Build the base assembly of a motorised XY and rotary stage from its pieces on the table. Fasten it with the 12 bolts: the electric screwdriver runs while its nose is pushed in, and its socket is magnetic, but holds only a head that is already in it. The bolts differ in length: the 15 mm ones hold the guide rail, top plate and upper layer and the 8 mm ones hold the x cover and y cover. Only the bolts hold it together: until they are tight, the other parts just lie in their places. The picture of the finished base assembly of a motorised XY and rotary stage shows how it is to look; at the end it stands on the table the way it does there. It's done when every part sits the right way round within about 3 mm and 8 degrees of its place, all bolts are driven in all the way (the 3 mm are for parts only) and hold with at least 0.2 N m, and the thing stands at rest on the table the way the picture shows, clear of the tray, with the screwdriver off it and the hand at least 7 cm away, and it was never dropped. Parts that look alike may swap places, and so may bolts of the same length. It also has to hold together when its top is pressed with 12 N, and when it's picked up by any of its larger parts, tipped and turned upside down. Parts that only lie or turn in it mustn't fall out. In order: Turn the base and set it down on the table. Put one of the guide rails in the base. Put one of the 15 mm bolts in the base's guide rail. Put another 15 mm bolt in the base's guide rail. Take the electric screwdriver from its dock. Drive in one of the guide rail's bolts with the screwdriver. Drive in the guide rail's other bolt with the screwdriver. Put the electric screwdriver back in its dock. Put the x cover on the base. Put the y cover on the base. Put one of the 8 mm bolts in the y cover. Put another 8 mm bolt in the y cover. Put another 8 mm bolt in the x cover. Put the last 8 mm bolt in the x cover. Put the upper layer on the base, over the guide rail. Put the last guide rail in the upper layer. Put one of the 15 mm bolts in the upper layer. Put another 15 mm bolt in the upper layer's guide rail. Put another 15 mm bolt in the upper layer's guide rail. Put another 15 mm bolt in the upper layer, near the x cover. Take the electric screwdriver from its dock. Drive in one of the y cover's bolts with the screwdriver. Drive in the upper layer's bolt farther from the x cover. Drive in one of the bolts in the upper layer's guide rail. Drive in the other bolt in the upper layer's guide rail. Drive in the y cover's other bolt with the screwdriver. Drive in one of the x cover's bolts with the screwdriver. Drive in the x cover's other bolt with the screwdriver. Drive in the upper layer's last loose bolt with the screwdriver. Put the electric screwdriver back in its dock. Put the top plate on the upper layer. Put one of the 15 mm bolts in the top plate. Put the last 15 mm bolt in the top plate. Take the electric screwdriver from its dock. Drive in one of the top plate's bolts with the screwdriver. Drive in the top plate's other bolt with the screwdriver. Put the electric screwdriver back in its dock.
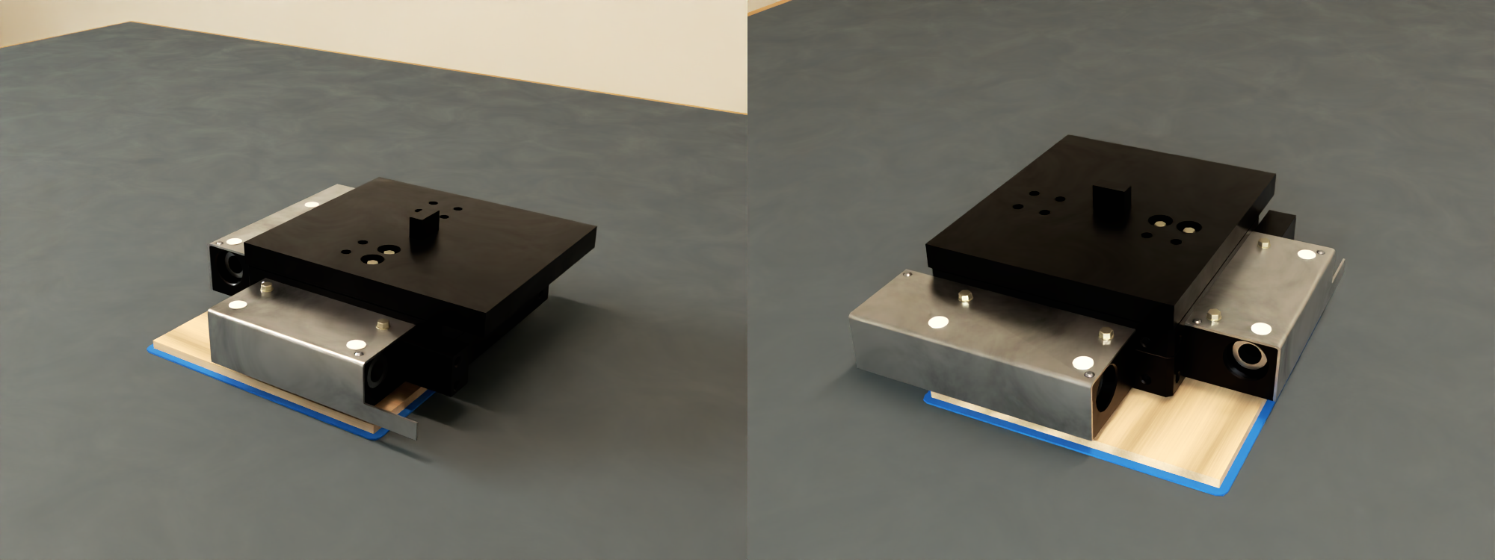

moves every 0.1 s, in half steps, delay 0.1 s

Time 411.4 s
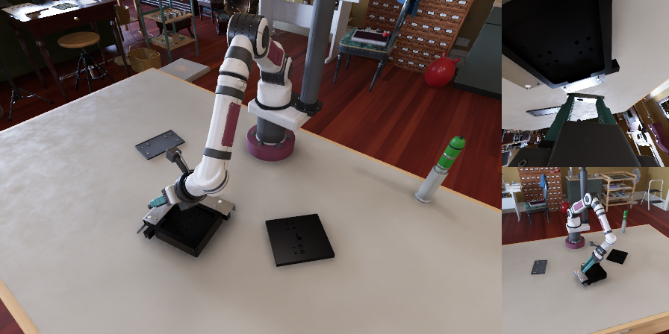C543 R447642369438570535437482425039

R544504478528458483500
R531516484519470488500
R514528491511484495500
R505526496
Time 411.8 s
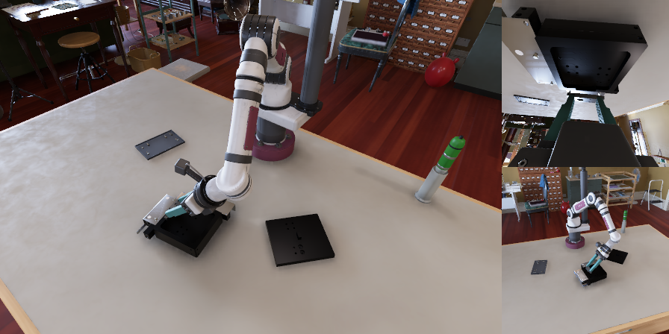C543 R454645366436570532455499411039

R499518498
R500508500
R500502500
hold
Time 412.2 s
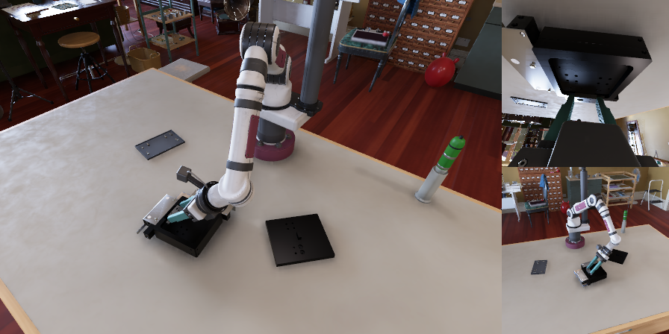C543 R454647365436570532455499411039

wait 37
R500504500
R500514500499500498500
R498514501
hold
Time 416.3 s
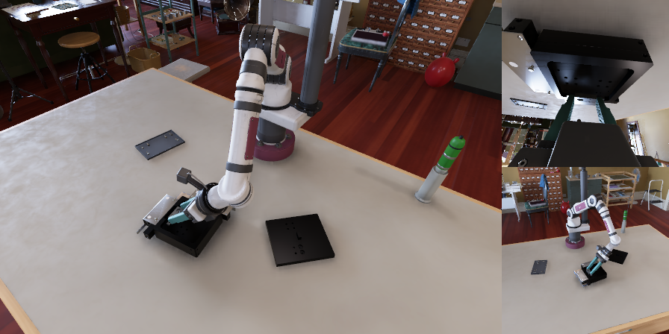C543 R454650365437571532455500411039

hold
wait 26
R502502499
hold
R500502500
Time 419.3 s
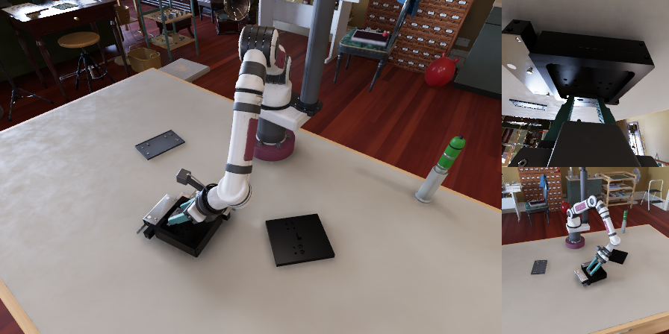C543 R454650365437571532455499411039

hold
hold
R500502500
hold
hold
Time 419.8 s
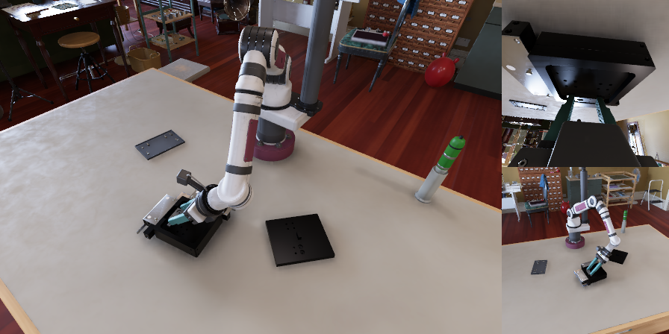C543 R454650365437571532455499411039

R500500500
hold
R500502500
hold
R500502500
hold
R500502500
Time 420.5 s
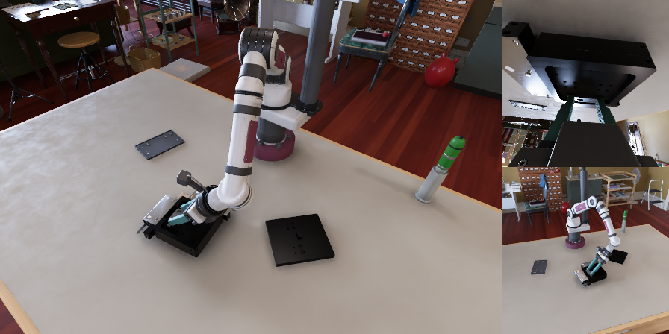C543 R454651365437571532455500411039

hold
R500504500
hold
hold
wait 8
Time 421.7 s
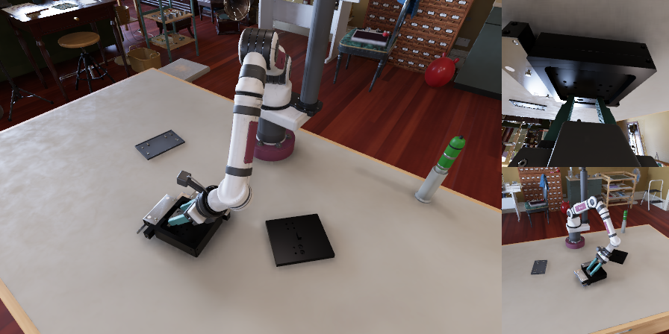C543 R454651365437571532455500411039

hold
hold
hold
hold
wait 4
